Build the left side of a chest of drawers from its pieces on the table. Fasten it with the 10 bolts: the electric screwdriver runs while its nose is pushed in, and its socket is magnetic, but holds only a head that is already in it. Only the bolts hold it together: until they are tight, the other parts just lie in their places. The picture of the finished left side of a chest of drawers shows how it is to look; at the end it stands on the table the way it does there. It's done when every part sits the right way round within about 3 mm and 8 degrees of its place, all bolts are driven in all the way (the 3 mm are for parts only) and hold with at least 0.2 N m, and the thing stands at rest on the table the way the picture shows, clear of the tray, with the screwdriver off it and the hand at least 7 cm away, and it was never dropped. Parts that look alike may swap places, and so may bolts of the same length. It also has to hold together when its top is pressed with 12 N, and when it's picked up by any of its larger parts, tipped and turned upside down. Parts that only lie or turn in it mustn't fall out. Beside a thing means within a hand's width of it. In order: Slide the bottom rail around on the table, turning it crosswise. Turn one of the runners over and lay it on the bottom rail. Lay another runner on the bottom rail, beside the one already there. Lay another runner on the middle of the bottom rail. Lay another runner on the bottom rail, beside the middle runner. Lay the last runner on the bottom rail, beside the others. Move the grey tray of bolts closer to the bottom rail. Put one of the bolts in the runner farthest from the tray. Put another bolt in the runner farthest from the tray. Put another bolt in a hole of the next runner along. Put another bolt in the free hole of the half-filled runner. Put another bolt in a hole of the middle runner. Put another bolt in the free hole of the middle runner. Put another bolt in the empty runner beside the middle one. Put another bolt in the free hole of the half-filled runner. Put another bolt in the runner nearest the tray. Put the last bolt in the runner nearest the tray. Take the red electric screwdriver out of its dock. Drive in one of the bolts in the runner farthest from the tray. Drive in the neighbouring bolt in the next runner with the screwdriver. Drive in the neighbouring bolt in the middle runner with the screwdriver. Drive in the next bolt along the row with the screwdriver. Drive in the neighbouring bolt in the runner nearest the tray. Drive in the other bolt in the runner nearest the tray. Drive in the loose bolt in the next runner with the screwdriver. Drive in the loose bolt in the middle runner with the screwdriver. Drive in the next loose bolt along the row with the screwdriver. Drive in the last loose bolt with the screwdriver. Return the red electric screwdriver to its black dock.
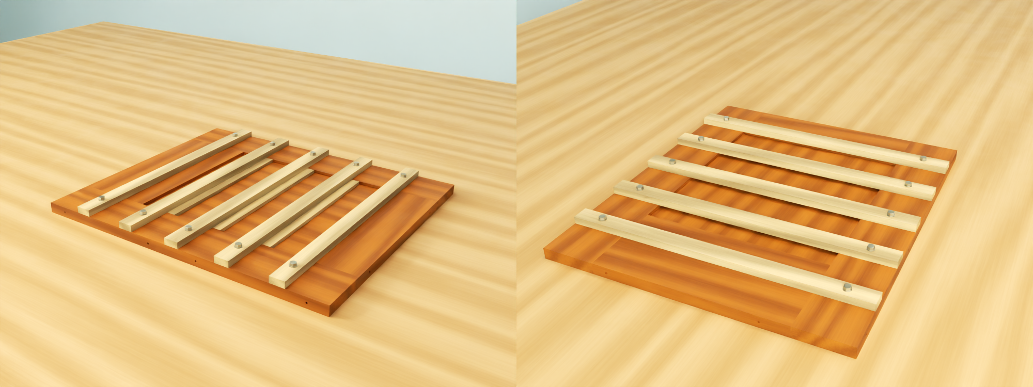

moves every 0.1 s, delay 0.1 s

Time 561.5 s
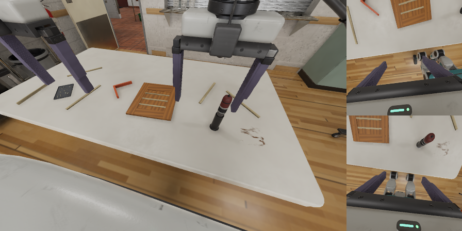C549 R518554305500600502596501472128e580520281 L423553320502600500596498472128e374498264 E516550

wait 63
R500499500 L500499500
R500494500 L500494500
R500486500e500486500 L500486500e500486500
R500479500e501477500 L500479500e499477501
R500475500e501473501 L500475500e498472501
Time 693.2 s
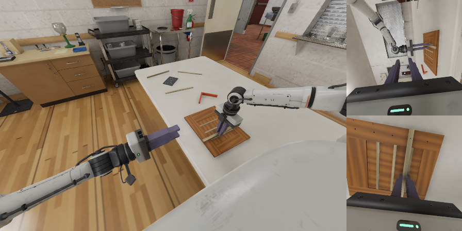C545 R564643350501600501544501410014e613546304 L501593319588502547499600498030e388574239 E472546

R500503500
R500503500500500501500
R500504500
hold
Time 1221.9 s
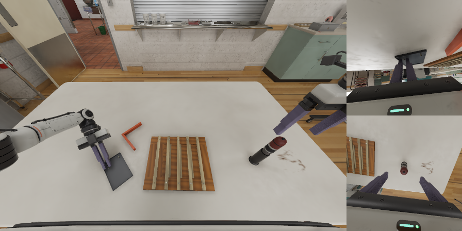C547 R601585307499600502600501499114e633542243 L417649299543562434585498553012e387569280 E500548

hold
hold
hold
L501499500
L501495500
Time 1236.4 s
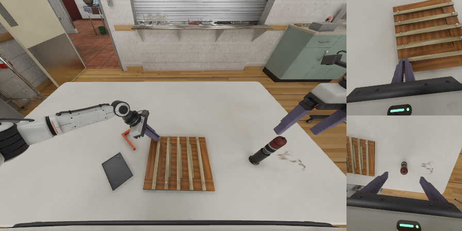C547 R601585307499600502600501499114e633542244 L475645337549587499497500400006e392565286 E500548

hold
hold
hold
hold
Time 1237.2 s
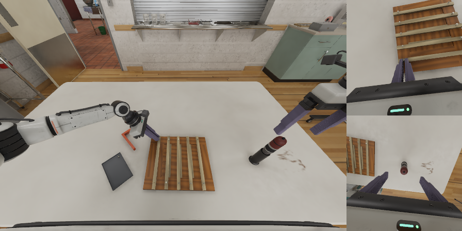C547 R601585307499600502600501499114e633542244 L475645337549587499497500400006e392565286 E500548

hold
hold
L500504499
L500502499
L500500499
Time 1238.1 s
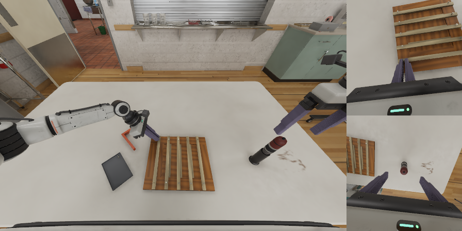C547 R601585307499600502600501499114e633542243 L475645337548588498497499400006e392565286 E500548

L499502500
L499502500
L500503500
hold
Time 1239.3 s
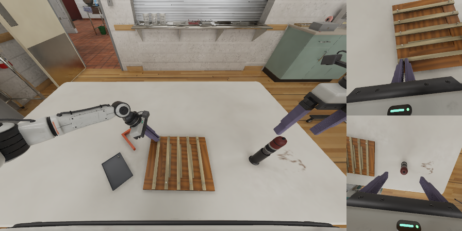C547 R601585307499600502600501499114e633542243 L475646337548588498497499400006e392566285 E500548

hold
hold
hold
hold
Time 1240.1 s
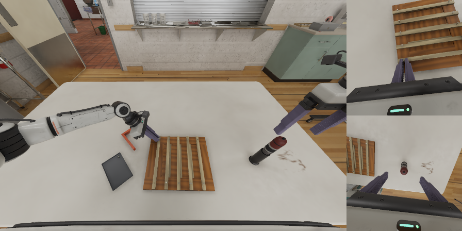C547 R601585307499600502600501499114e633542243 L475646337548588498497499400006e392566285 E500548

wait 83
L500501500
L500502500500500500514
L500501500500500500506
hold
L500500500
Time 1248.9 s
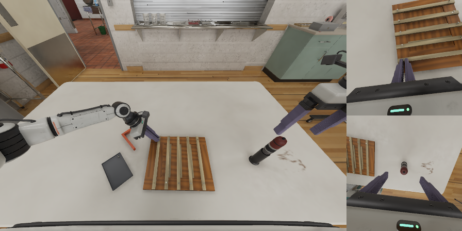C547 R601585307499600502600501499114e633542243 L475647337548588498497499400008e392566285 E500548

hold
hold
L500499500
L500496500
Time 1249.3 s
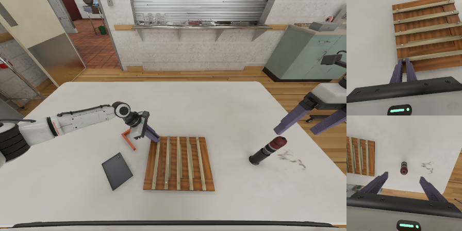C547 R601585307499600502600501499114e633542243 L475647337548588498497499400012e392566285 E500548

L499491500500499500488
L495487498500498500500e492489498
L489484495500496500500
L481484490500491501500
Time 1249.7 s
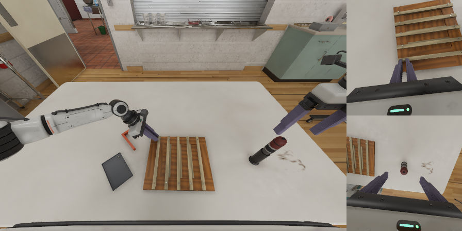C547 R601585307499600502600501499114e633542243 L473643336548588500500500400012e390564285 E500548

L473487487500487501500
L467490485499486501500
L463493484499485501500
L460496483499483501500
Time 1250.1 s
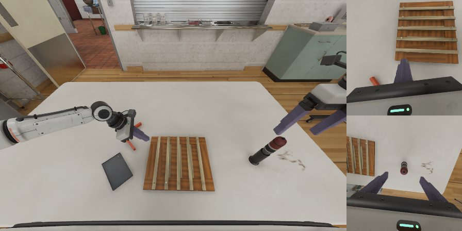C547 R601585307499600502600501499114e633542243 L460637330545589509519500402000e379559276 E500548

L458499481499481501500
L457504480499480501500
L458508480499481502500
L462511482498483502500
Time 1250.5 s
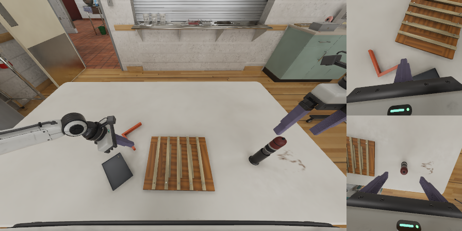C547 R601585307499600502600501499114e633542243 L442638322540589521547500412000e367554259 E500548

L468511485498486501500
L476509489499490501500
L485506493500493501500
L493503497
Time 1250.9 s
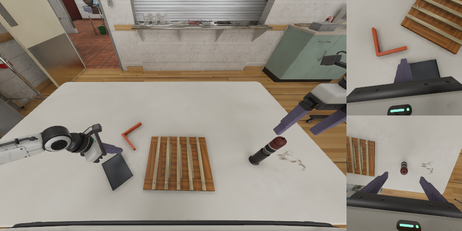C547 R601585307499600502600501499114e633542243 L429642316534590526563499422000e362551247 E500548

L498501499
hold
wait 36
L500501500
L500505500
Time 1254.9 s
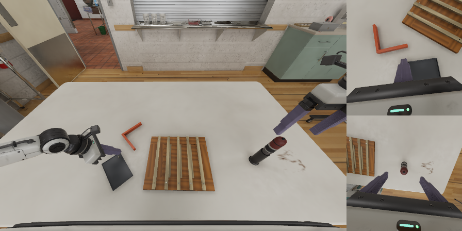C547 R601585307499600502600501499114e633542243 L428642315533591527564500423000e362550246 E500548

L500509500
L500511500
L500511500
L500509500
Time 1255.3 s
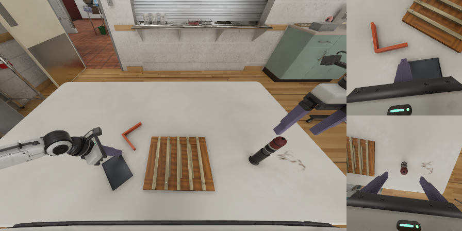C547 R601585307499600502600501499114e633542243 L428646315533591527564499423000e362552247 E500548

L500507500
L500505500
L499504500
L498502499
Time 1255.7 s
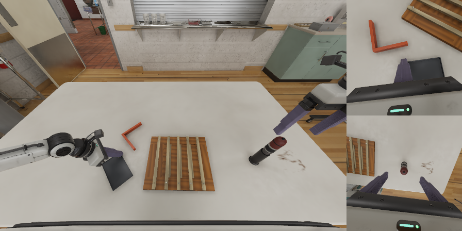C547 R601585307499600502600501499114e633542243 L428649316533591527564499423000e363553248 E500548

L498501498
L498500498
L498500498
L498500498
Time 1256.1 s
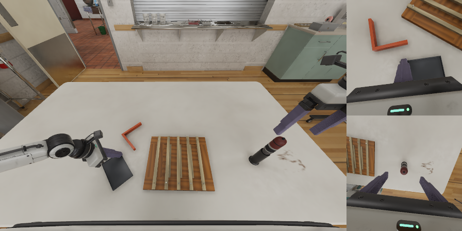C547 R601585307499600502600501499114e633542243 L427649315533591527564500423000e363553247 E500548

L498500498
L498500498
L498500498
hold
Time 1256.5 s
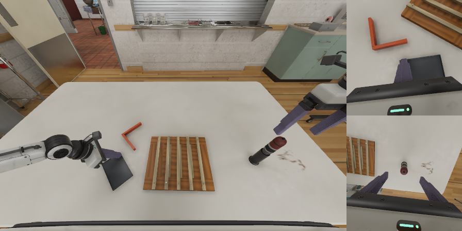C547 R601585307499600502600501499114e633542243 L426649314533591527564500423000e362552246 E500548

hold
hold
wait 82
L500497500
L500493500500500500514
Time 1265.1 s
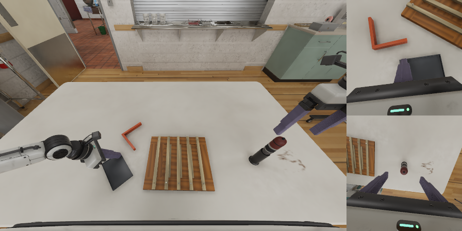C547 R601585307499600502600501499114e633542243 L426649314533591527564500423000e362552246 E500548

L500489500499502501512
L499488500498505502500
L498489500496510506500
L498492500494515510500e505499520
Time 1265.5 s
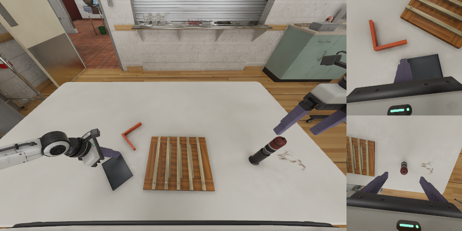C547 R601585307499600502600501499114e633542243 L426645314532591524561499421000e362551245 E500548

L498495500493518512500
L497497500493520513500
L498498499493521514500
L498499500495521515500
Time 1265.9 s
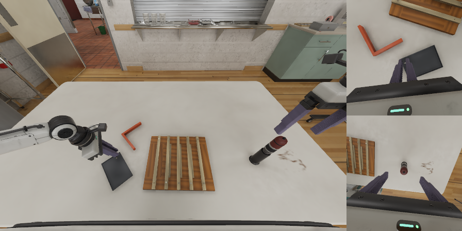C547 R601584307499600502600501499114e633542244 L425642314518598507535500406012e366551258 E500548

L498499501497521516500
L498499501498520516500
L498499500499520516500
L498499500500521516500
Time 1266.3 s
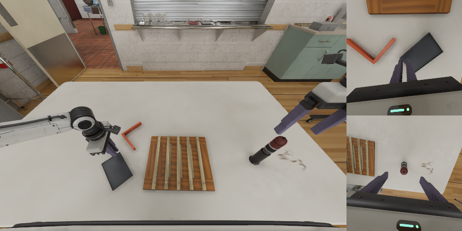C547 R601584307499600502600501499114e633542244 L425641314499600500508500400012e371552267 E500548

L499499501501522516500
L500500500502522516500
L500500500504521516500
L500500500505520515500
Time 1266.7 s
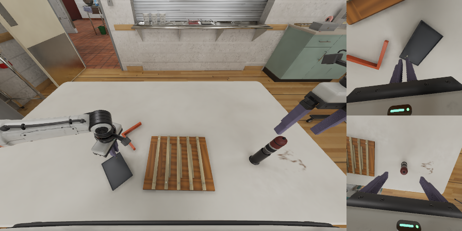C547 R601584307499600502600501499114e633542244 L425641314472596507472499404012e379554278 E500548

L499501500506520514500
L499501499508521514500e511503510
L500501499509521513500
L501500499509520512500
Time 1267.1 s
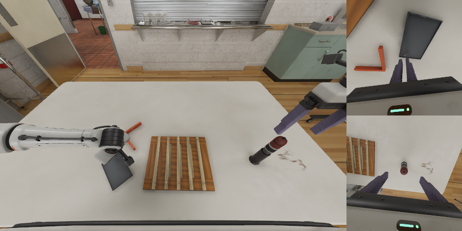C547 R601585307499600502600501499114e633542243 L425642314458586529443500418012e384556282 E500548

L500501499510521511500
L501501499511521511500
L501501498511520510500
L501501498511518508500e498514492
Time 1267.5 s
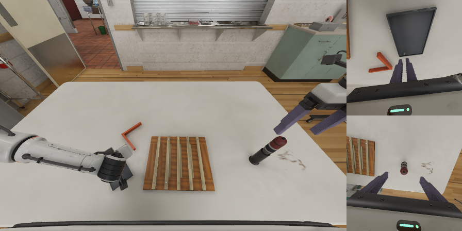C547 R601585307499600502600501499114e633542243 L425642313457574551423499436012e386559283 E500548

L501501499509514505500e494514488
L500501499506509503500
L500500500503505502500e497505494
hold
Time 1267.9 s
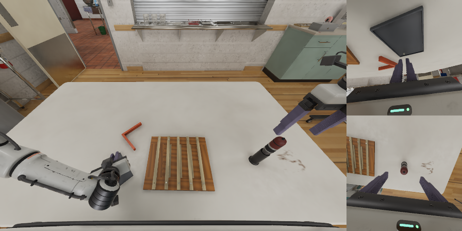C547 R601585307499600502600501499114e633542243 L426643312464563569411499454012e385564280 E500548

L500500500
hold
hold
hold
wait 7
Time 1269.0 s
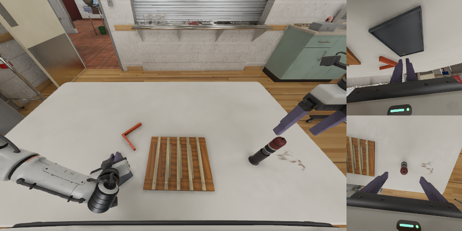C547 R601586307499600502600501499114e633542243 L425643312464562570410499455012e384565279 E500548

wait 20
L500502500
L499505500e497506495
L499508499
L498510499e497509493
L499509500
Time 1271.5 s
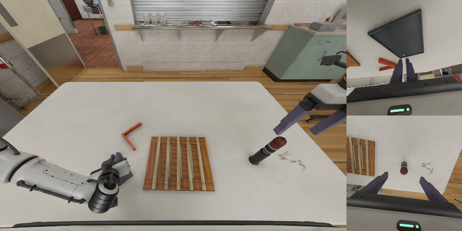C547 R601585307499600502600501499114e633542243 L425645312464562570410499455012e384567277 E500548

L499508500e498508493
L500505500
L499503499e497505493
L500502500
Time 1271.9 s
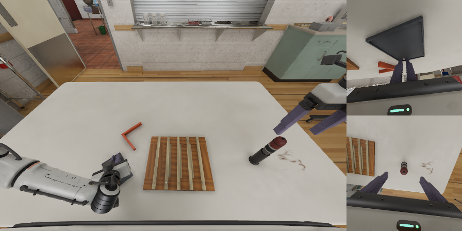C547 R601585307499600502600501499114e633542243 L425648312464562570411499455012e383570275 E500548

hold
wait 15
L500501500500500500488
hold
hold
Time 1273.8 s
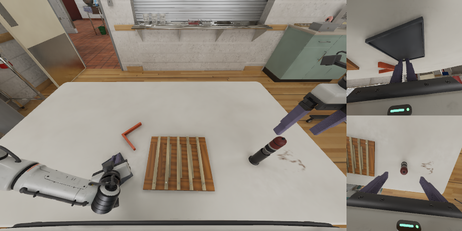C547 R601585307499600502600501499114e633542243 L425649312464561570411499455012e383571274 E500548

hold
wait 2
L500500500
L500496500
L501491499499500499500
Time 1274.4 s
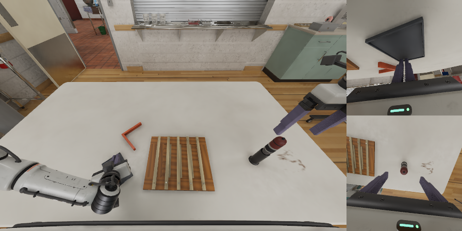C547 R601585307499600502600501499114e633542243 L425649312464562570411499455006e383571274 E500548

L505486498497498498500
L509484496494494496500
L515485492489489494500
L521488488485486491500
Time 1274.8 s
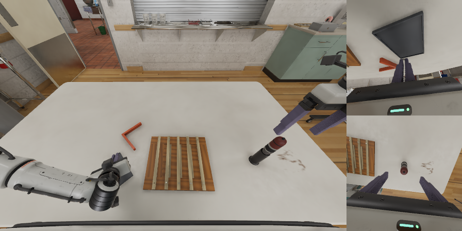C547 R601585307499600502600501499114e633542243 L427643311464566566412500452006e382568275 E500548

L525490486483484488500
L526492485483483486500
L527494484484483485500
L526496483485483484500
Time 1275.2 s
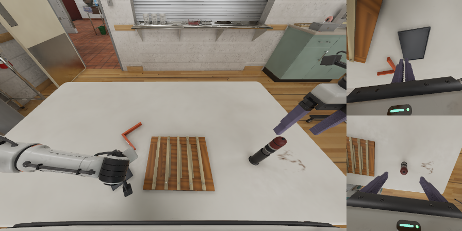C547 R601585307499600502600501499114e633542243 L437638305465585539426500433006e386567279 E500548

L526497483485483483500
L527498483486483482500
L527500483488483481500
L527502483490483480500
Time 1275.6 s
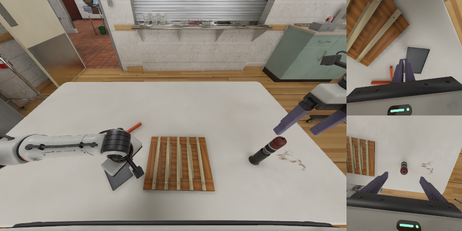C547 R601585307499600502600501499114e633542243 L450637297485599508448499414006e385568278 E500548

L527503483491483480500
L527504483492484479500
L528506483493484478500
L528506483495483478500e482502473
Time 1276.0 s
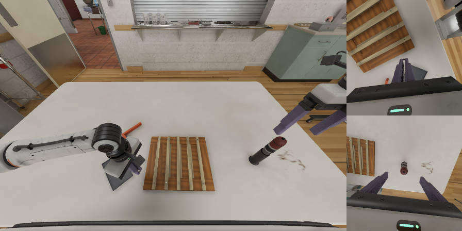C547 R601585307499600502600501499114e633542243 L460638291511599496468499405006e380570271 E500548

L526507484497484480500
L523507486498486482500
L517504490498490486500
L510502493499494491500
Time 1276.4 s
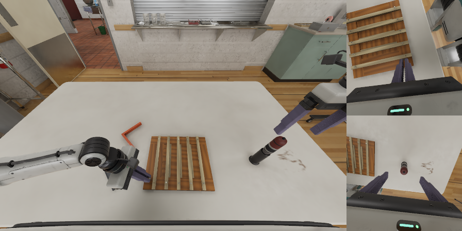C547 R601585307499600502600501499114e633542243 L471640284541591496492500400006e374571260 E500548

hold
L501501499
hold
hold
L500500500
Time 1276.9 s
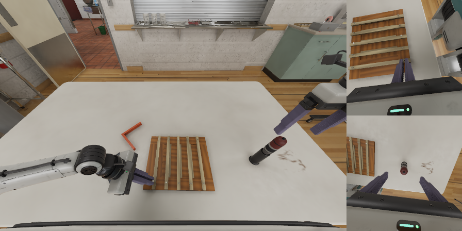C547 R601585307499600502600501499114e633542243 L474641283548588498497499400006e372571256 E500548

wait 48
L500502500
L500504500
L500506500
L500507500
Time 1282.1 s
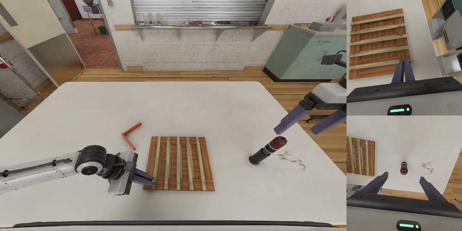C547 R601585307499600502600501499114e633542243 L474642283548588498497499400006e372572256 E500548

L500507500
L501505500
L501503500
L500502499
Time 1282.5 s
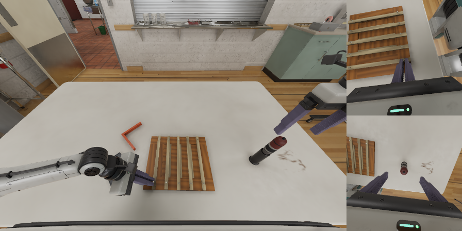C547 R601585307499600502600501499114e633542243 L474645283548588498497499400006e373573256 E500548

L499502499
L499502500
L500502500
L500503500
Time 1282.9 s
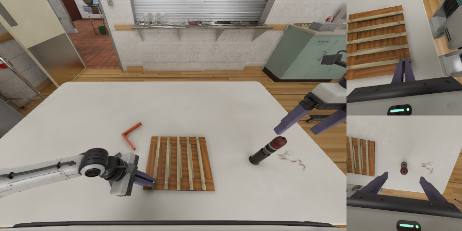C547 R601585307499600502600501499114e633542243 L474646283548588498497499400006e373573256 E500548

L500503500
hold
hold
hold
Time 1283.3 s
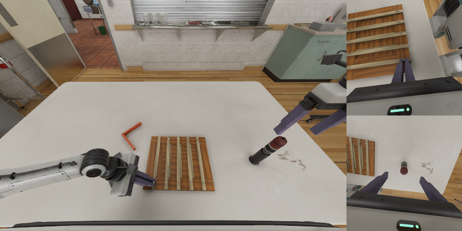C547 R601585307499600502600501499114e633542243 L474646282548588498497499400006e373574256 E500548

hold
hold
hold
hold
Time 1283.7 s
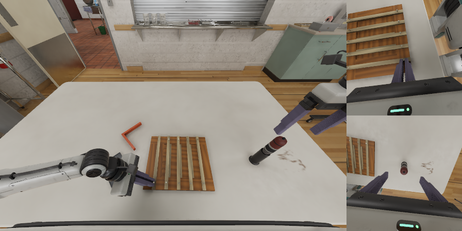C547 R601585307499600502600501499114e633542243 L474646282548588498497499400006e373574256 E500548

hold
hold
hold
L500501500
hold
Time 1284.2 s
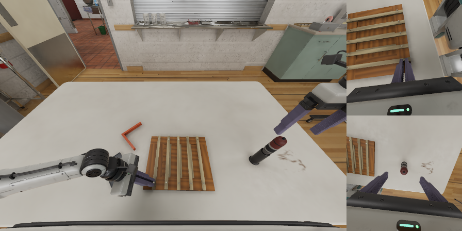C547 R601585307499600502600501499114e633542243 L474646282548588498497499400006e373574256 E500548

hold
hold
hold
hold
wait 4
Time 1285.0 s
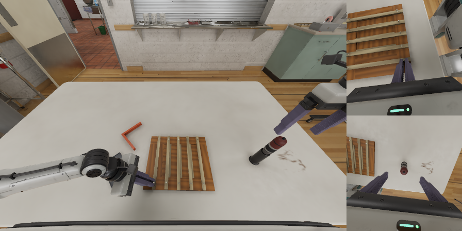C547 R601585307499600502600501499114e633542243 L474647282548588498497499400006e373574256 E500548

hold
hold
hold
hold
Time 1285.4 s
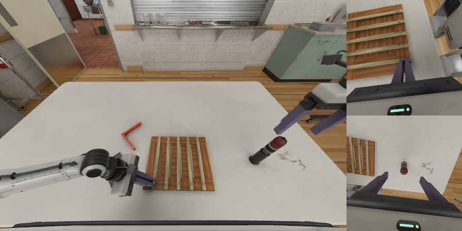C547 R601585307499600502600501499114e633542243 L474647282548588498497499400006e373574256 E500548

hold
hold
hold
hold
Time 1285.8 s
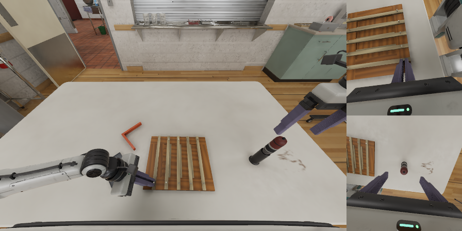C547 R601585307499600502600501499114e633542243 L474647282548588498497499400006e373574256 E500548

hold
hold
hold
hold
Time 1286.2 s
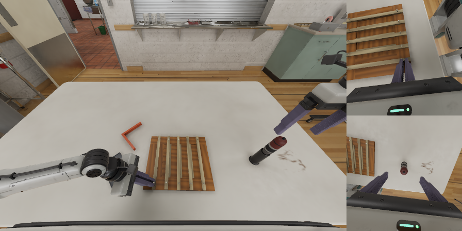C547 R601585307499600502600501499114e633542243 L474647282548588498497499400006e373574256 E500548

hold
hold
hold
hold
